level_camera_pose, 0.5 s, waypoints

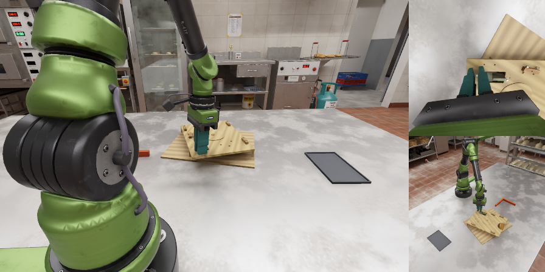R -14 265 480, -5 100 -3, -43 0 90, 11. Camera 314, -1 43 90, 100 1 0
R497566370495600497457500590011

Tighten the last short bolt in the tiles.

R496566370495600497443500582011
